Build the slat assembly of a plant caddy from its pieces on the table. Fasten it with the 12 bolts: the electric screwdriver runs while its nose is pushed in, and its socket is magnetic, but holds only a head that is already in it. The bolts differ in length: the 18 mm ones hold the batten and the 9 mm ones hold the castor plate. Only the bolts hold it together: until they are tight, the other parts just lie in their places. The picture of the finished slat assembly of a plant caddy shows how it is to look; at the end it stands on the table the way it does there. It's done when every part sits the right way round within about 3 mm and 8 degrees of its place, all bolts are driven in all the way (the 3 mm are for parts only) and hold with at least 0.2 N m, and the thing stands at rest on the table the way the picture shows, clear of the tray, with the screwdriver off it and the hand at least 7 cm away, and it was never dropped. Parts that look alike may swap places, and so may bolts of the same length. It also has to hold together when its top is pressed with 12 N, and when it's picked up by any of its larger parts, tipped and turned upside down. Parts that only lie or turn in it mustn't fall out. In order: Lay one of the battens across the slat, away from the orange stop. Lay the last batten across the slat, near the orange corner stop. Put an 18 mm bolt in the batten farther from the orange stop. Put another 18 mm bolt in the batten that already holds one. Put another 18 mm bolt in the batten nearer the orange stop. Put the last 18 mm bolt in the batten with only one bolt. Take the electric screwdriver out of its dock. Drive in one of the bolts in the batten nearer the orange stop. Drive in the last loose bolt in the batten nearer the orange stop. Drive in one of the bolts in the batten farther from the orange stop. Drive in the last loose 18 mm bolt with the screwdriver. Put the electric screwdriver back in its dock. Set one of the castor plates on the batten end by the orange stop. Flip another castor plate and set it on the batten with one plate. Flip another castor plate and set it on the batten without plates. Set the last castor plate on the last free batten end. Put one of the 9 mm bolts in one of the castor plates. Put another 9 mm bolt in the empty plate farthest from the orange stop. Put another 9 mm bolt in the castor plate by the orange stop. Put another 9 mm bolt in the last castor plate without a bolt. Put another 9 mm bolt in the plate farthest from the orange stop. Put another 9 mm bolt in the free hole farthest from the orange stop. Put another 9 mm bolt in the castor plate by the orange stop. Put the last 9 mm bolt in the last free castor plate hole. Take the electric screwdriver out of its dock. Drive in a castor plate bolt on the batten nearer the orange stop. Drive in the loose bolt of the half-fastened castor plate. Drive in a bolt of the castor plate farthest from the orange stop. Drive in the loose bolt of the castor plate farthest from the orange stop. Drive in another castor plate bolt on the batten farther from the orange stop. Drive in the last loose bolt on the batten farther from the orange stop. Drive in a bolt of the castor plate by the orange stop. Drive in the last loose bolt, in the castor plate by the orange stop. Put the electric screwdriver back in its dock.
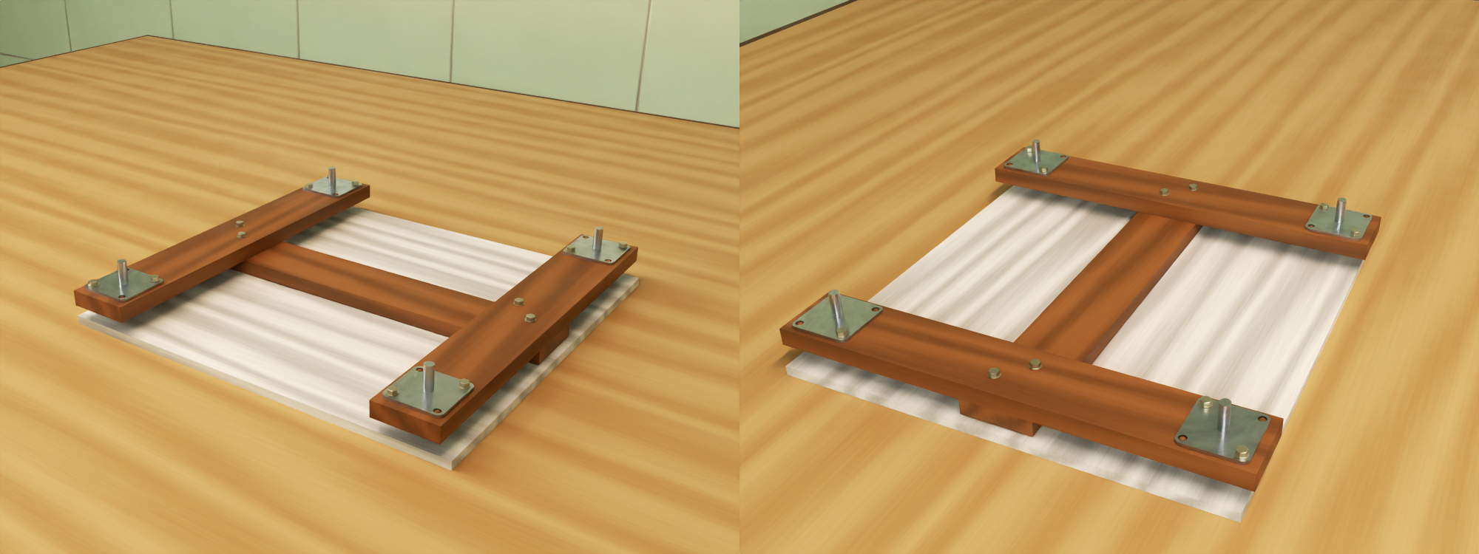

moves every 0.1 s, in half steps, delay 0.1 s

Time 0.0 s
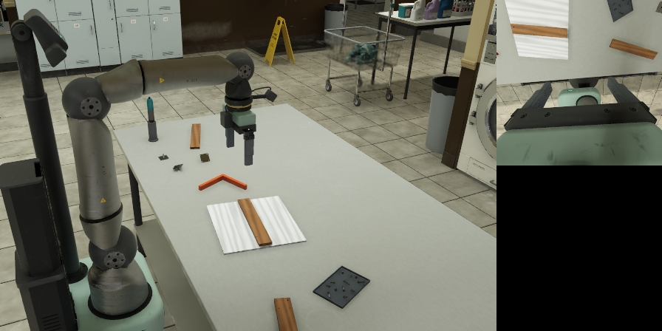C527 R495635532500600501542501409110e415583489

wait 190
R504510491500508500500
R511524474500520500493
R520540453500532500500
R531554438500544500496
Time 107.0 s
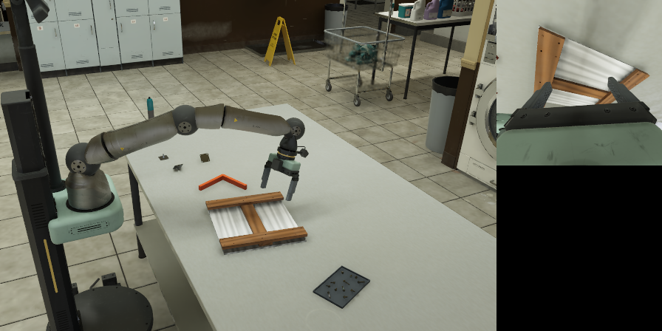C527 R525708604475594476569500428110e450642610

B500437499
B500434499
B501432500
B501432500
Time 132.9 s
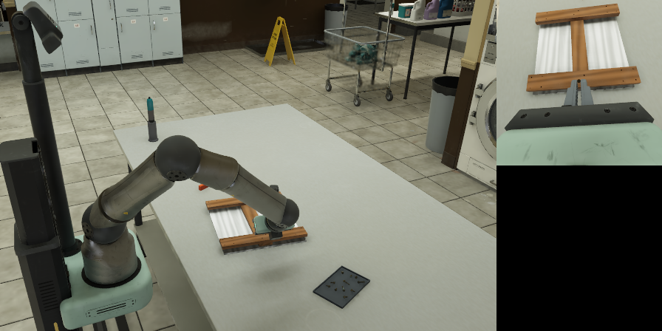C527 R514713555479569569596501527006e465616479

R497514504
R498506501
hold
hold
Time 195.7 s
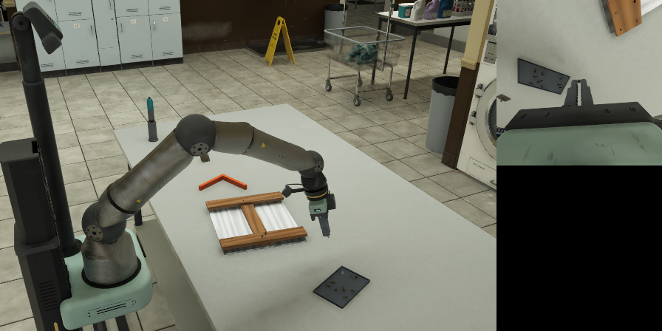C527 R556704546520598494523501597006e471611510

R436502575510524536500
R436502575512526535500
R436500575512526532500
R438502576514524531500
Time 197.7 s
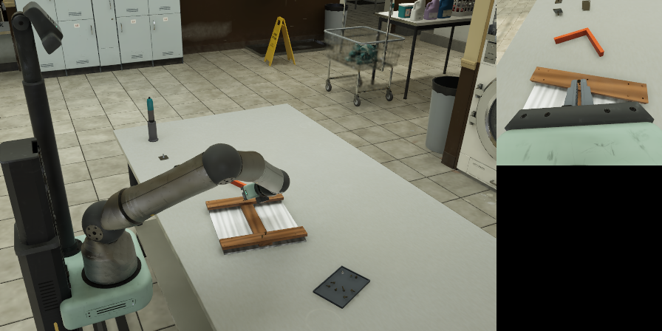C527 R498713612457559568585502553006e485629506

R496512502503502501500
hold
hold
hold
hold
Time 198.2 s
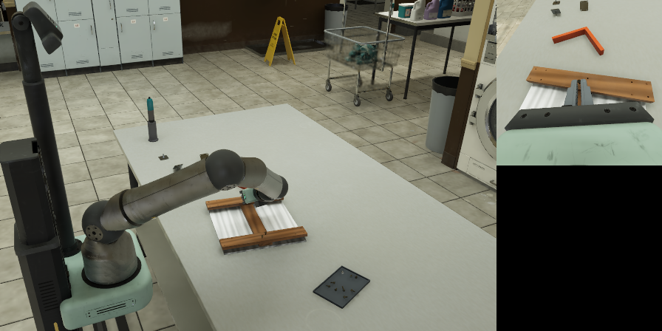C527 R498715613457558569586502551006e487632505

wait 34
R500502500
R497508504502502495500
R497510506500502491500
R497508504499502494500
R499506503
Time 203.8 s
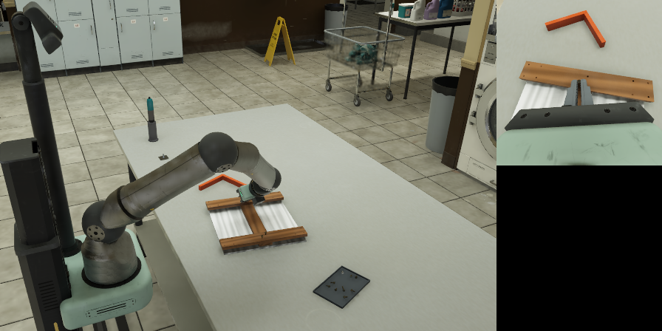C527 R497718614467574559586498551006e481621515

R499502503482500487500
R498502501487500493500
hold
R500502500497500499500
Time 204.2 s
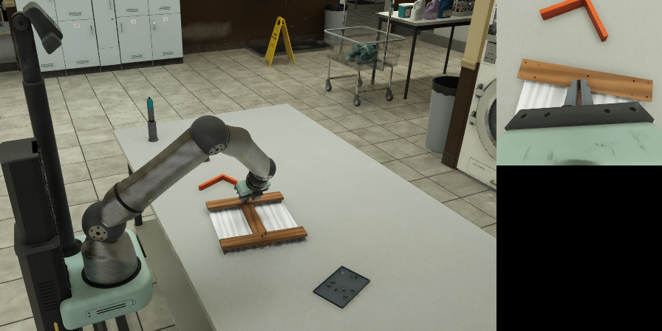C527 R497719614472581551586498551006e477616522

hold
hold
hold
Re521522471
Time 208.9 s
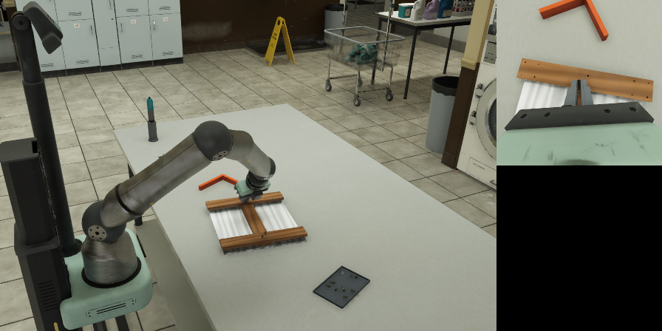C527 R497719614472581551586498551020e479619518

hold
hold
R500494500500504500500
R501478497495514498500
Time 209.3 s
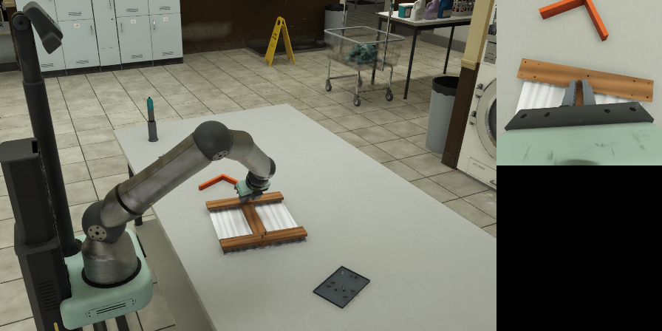C527 R497719614472581551586498550012e479619518

R504464491489528497500
R504458482480544497500
R513462468473558496505
R523472454471562497500
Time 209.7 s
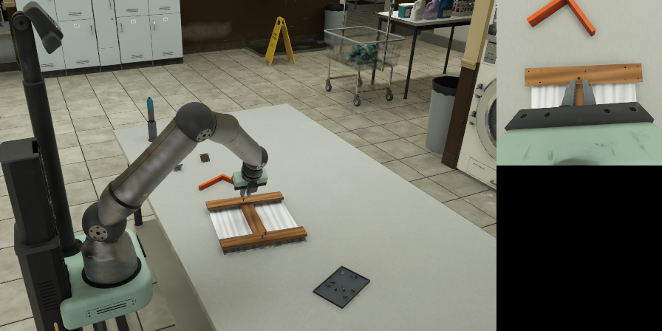C527 R499710610491589545598501519014e463603524

R535482438472562499500
R541490428471562502500
R542496426473562505500
R545498426472564508500
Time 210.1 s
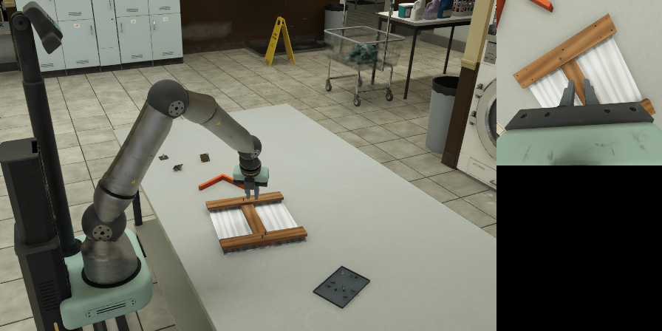C527 R507707595507596526596501471017e449596532

R546498428473562512503
R546500428476562515500
R548502427477562517503
R547500430479562520500
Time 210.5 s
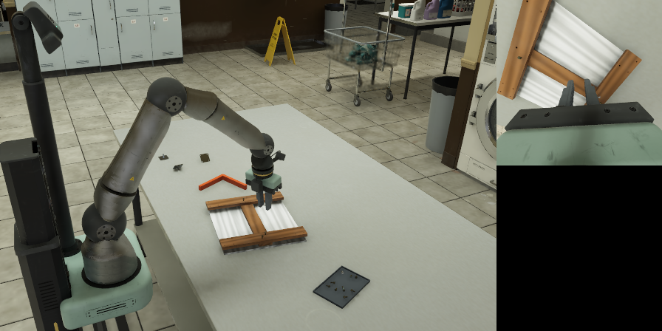C527 R517707579503600505571501429022e451598537

R545500431483562523500
R546500428485562524500
R548500427488562524505
R548500427492562527500
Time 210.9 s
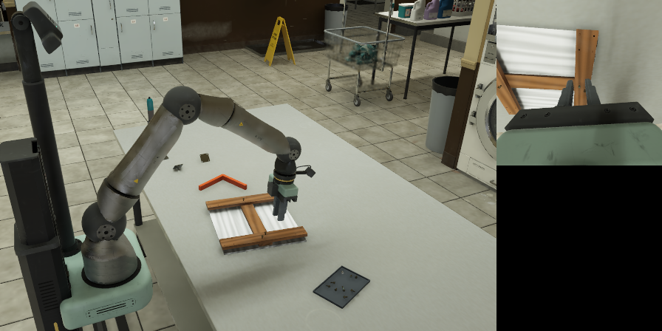C527 R528706563484599497529501404027e462605537

R548498427494562528500
R548498429499562528500
R551500430502562526504
R555502428505562527500
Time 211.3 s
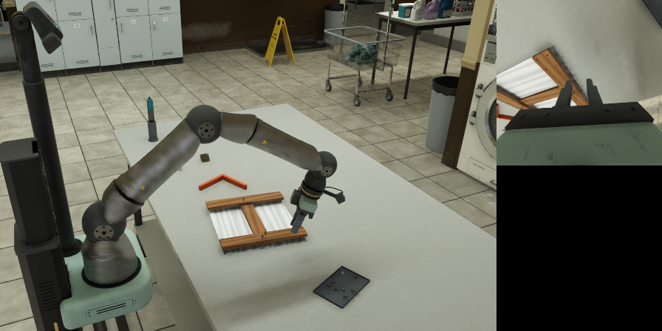C527 R537706549466594506486501401031e473614534

R556502430509562525503
R554500431513562525500
R551498430517562523500
R552500427517562520500
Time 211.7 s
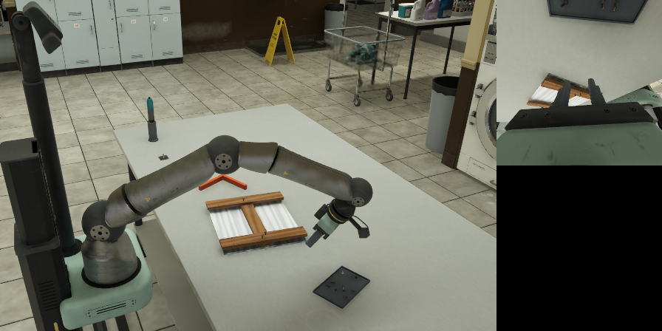C527 R549706533457585532442501419034e486630521

R552500427519562519504
R551502430522562516500
R547506434522558511500
R538514444522550507500
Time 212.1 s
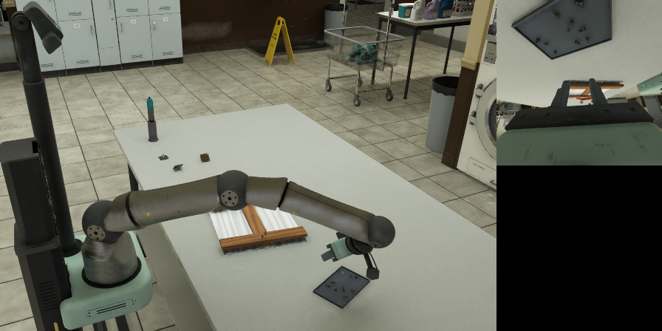C527 R562706515471571565409500460038e493647499

R531526456519542506500
R522534468515536503500
R516540478512528501505
R510542485510522502500
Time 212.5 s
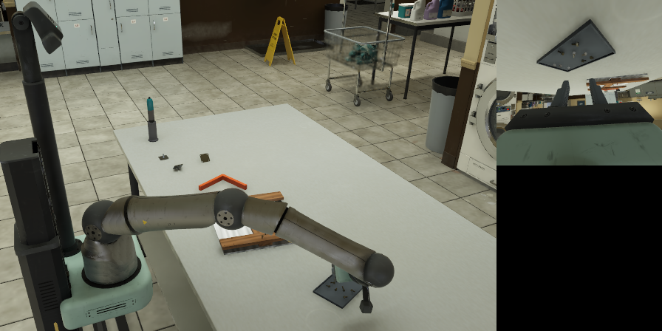C527 R567712508488562578401500484040e492651491

R509540491507518501497
R506528494504512500500
R504518498502508499500
hold
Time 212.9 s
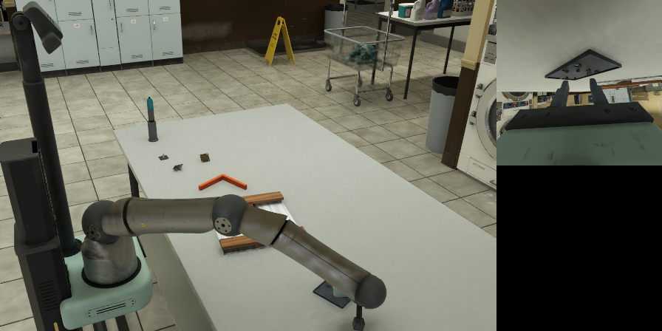C527 R568720506497558582400500496040e491653487

R500500500500500500500
hold
hold
hold
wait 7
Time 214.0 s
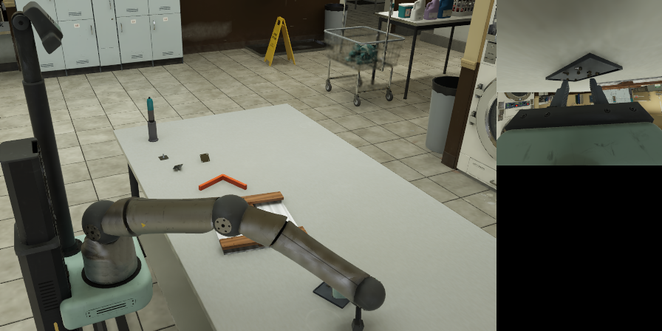C527 R568720506497558582400500496040e491653487

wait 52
R500500500500500500473
hold
hold
hold
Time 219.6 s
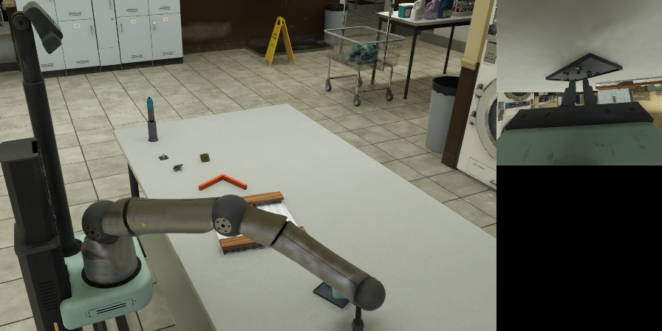C527 R568720506497558582400500496013e491653487

R501504502
R499508503
R499510503
R501510502
R500508500
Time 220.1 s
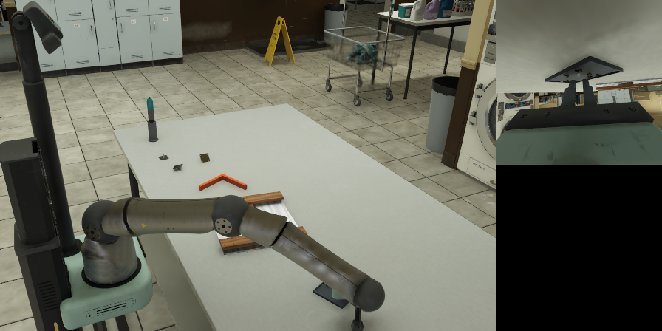C527 R568722506497558582400500497013e492654487

R500506500
R500506500
R500506500
R500504500
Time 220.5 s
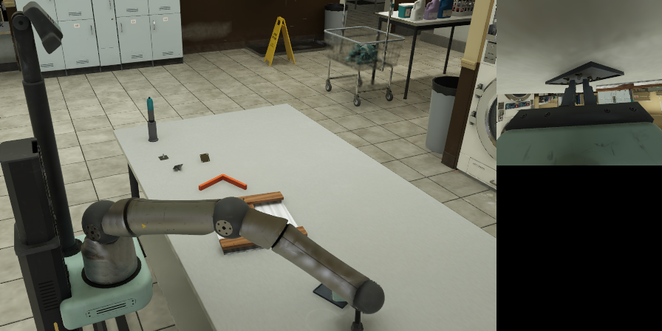C527 R568724506497558582400500496013e492655487

R500504500
R500504500
R499502498
hold
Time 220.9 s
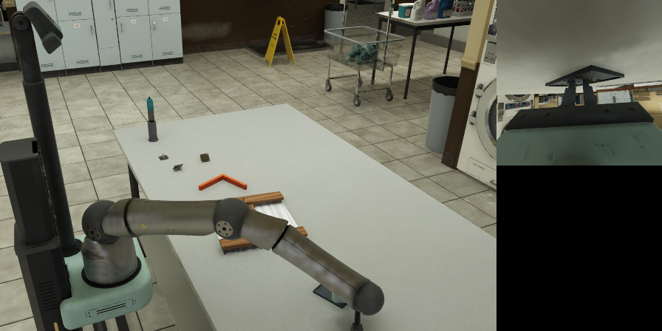C527 R568724506497558582400500496013e492655487

R500502500
R500504500
R500500500
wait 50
R500498500
hold
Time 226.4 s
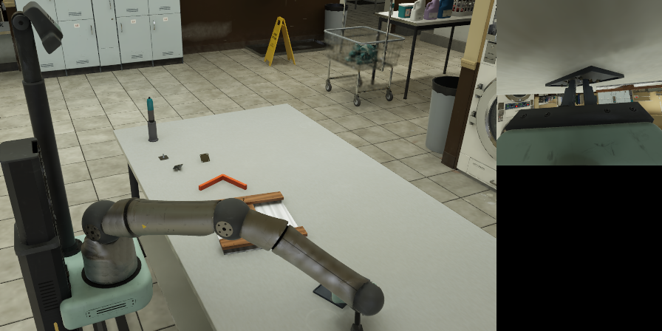C527 R568724506497558582400500496013e492655487

R499500503502500499487
hold
hold
R500486500496498502500
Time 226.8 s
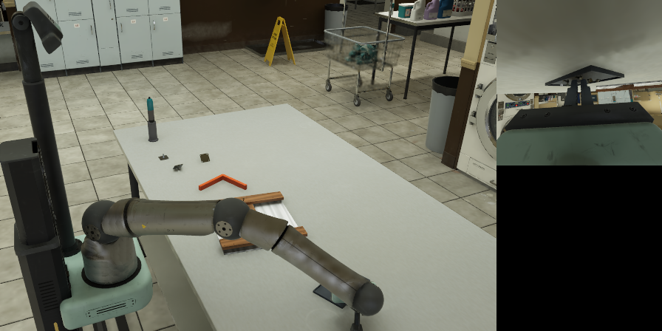C527 R568724506497557582400501496006e492655486

R498462501494498501500
R493434513483496498500
R485416526469492496500
R470428550460488496500
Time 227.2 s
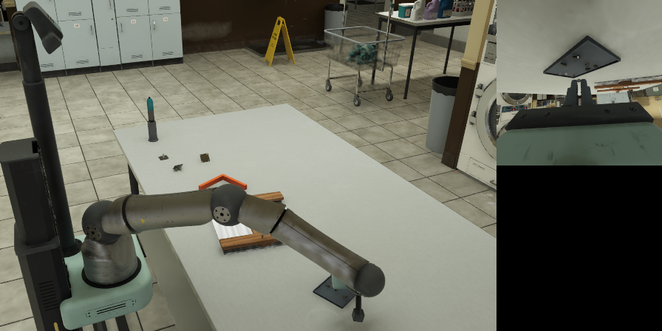C527 R567711509495568573400501493006e489641493

R455460574460488496500
R446484590460488496500
R442494592461490496500
R443498593463490495500
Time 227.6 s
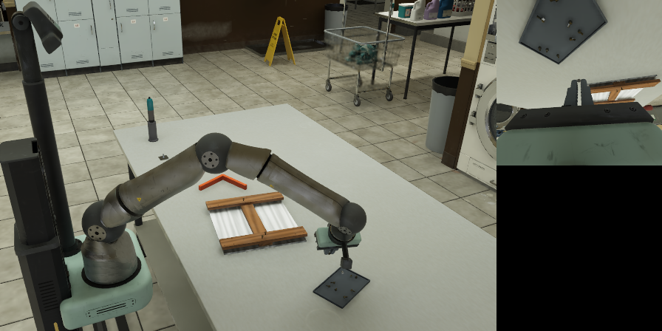C527 R555705528493587549401501484006e478618514

R444496595462490493500
R447496596462490493500
R448498593464488492500
R448498593464488492500
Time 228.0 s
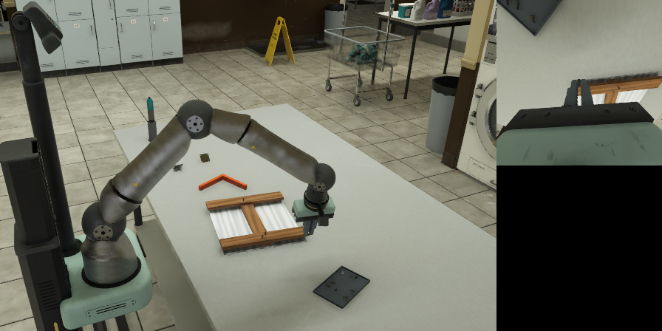C527 R545705547495596526403501477006e469609529

R442496596463490490500
R440496595462490488500
R440496595464490487500
R440500595465490489500
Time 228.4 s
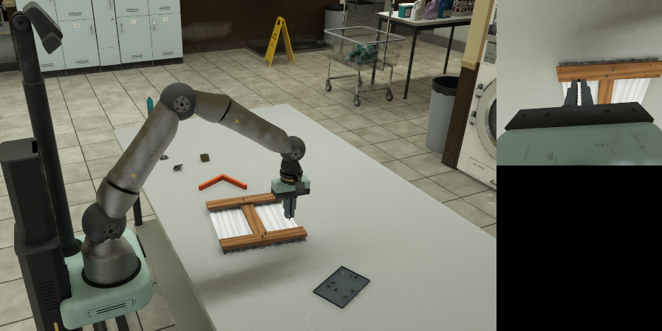C527 R530704571503600495405502468006e452603551

R440502595464490487500
R441502594464490487500
R441502594466490486500
R443502593467490484500
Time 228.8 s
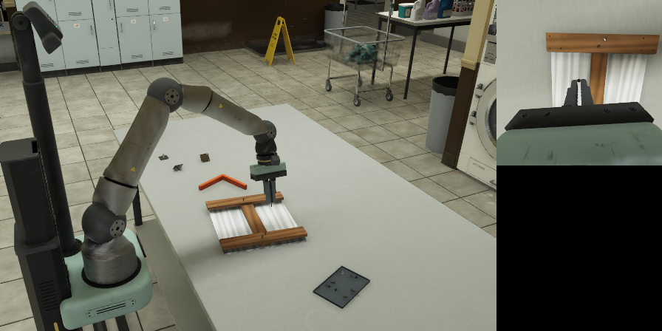C527 R518704589513595472408501461006e443605565

R440504593467490484500
R441506590467490486500
R445504584469490485500
R455510569472492485500
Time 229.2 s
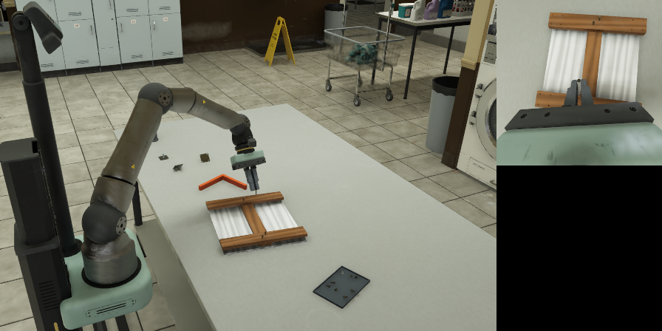C527 R504705612529581448412501453006e429617586

R468522551478494489500
R479534538484496491500
R485540528487496493500
R491538518488496495500
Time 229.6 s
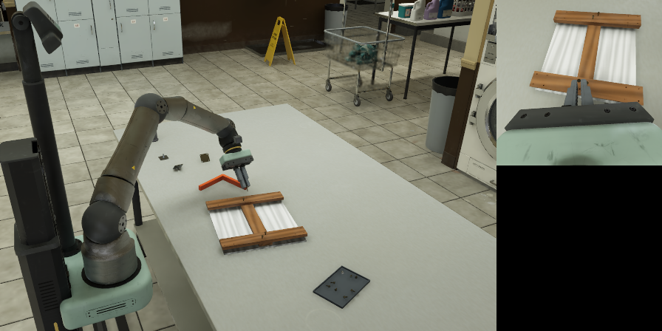C527 R498712621536570439414501450006e425629596

R496528509
R497516504497498499500
hold
hold
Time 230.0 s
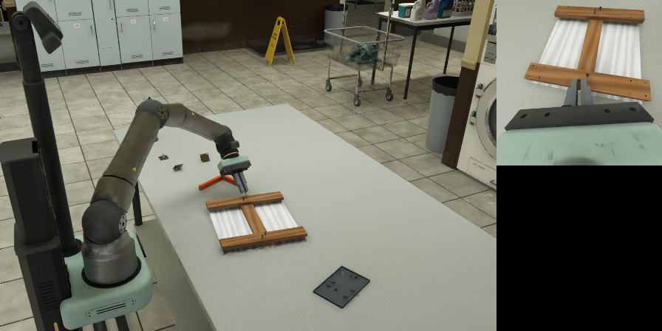C527 R497716623538567437414500448006e425633599

hold
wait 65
R500502500499500498500
R504504498
R504508495499502498500
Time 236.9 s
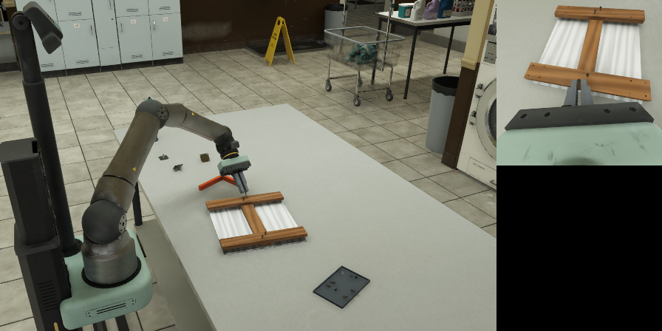C527 R497716623539567437414501448006e425634599

R504508495
R502506499
R500504500
hold
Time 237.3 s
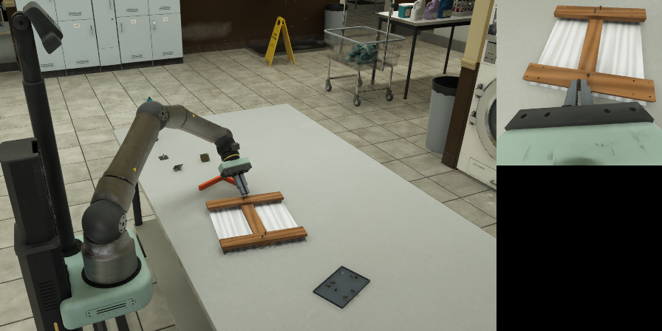C527 R498717622539567436414501449006e425635599

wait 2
R498504501
R498502501
hold
R499502503
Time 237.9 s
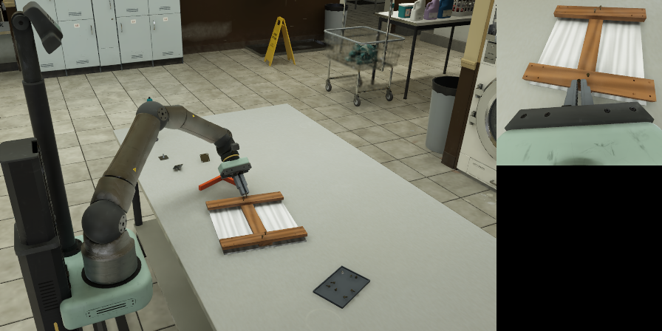C527 R498718622539566436414501449006e425635600

R499502503
hold
hold
R498500501503500501500
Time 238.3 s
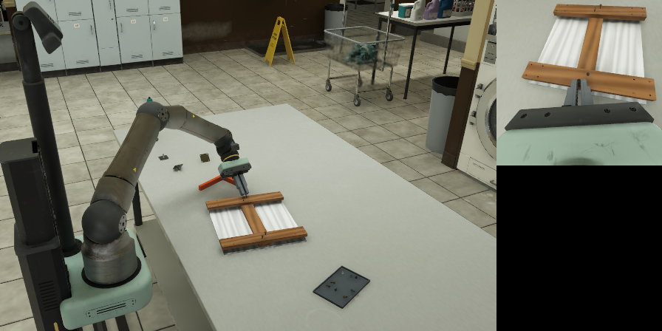C527 R498718623539567436414501449006e425635600

R500500500510500506500
R502500499520500512500
R501502497524500515500
R501502497523498513500
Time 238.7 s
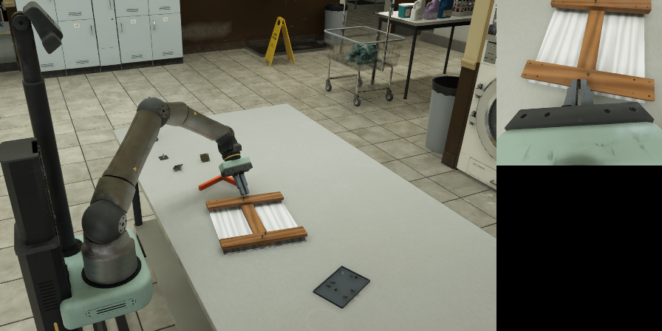C527 R498718622533577445414501449006e427629595

R503502496521500514500
R501500497518500513500
R501502497513500507500
R500502500506500503500
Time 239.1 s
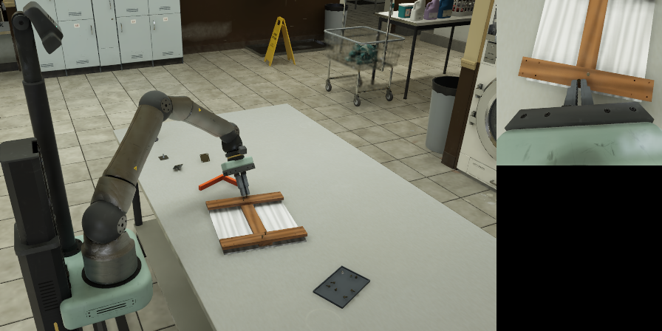C527 R498718622527586456414501449006e430623591

hold
hold
hold
hold
Re480508513
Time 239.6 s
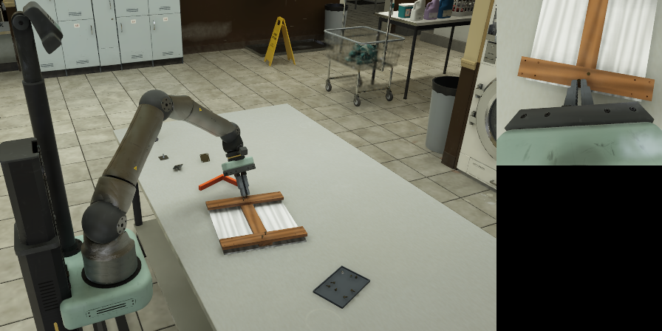C527 R498718622526586457414501449006e431622590

hold
hold
hold
hold
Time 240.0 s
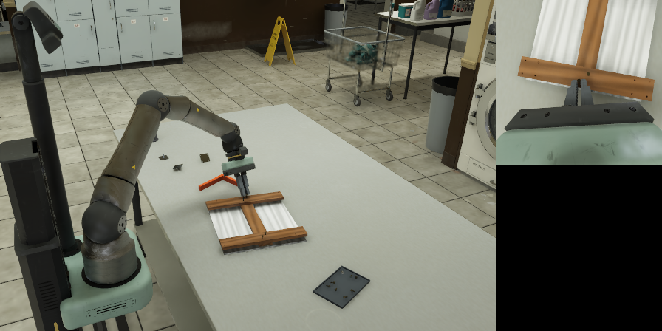C527 R498718622526586457414501449006e428623591

hold
hold
hold
hold
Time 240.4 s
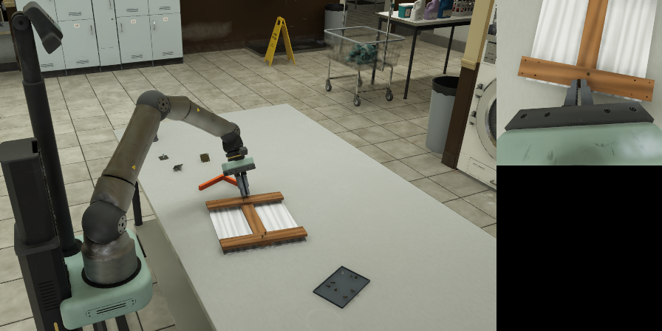C527 R498718622526586457414501449006e428623591

hold
hold
hold
hold
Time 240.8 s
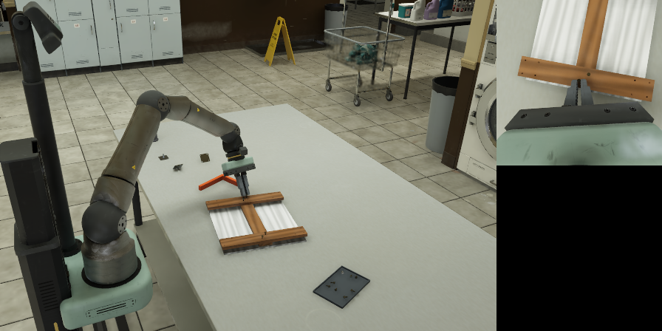C527 R498718622526586457414501449006e428623591

hold
hold
hold
hold
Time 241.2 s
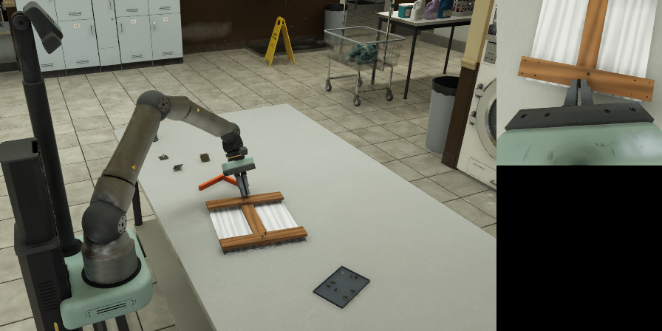C527 R498718622526586457414501449006e428623591

hold
hold
hold
hold
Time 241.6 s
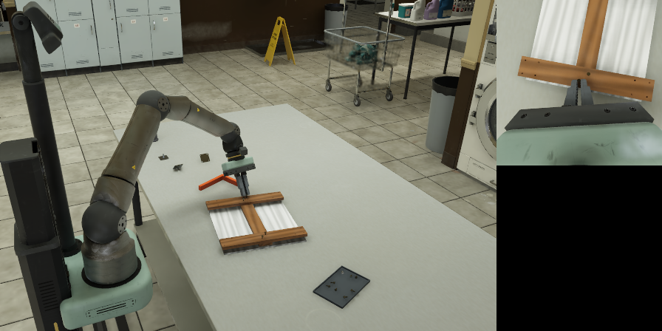C527 R498718622526586457414501449006e428623591

hold
hold
hold
hold
